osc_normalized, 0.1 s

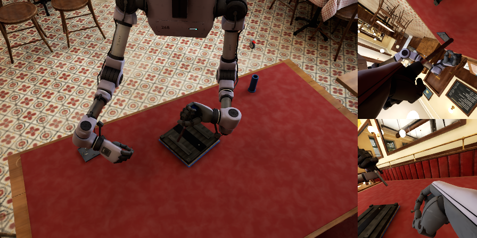R 492 -180 144, -43 65 -62, 76 64 14, 0, tips 15 40 108, 21 50 109, 5 43 71, -11 40 63, -27 38 56. L 448 32 332, 64 -70 33, 69 71 17, 0, tips 35 -63 104, 21 -37 68, 5 -37 68, -11 -32 65, -25 -30 62. Base. Camera 1161 96 1205, -63 -6 -77, -9 100 0

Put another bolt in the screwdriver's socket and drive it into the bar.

[0.038, 0.135, 0.038, 0.085, 0.105, -0.118, 1.00, 0.000, 0.000, 0.000, 0.000, 0.000, 0.000, 0.000, 0.000, 0.000, 0.000, 0.000, 0.000, 0.000, 0.000, 0.000, 0.024, -0.028, 0.073, -0.057, -0.037, -0.019, 1.00, 0.000, 0.000, 0.000, 0.000, 0.000, 0.000, 0.000, 0.000, 0.000, 0.000, 0.000, 0.000, 0.000, 0.000, 0.000, 0.000, 0.000, 0.000]
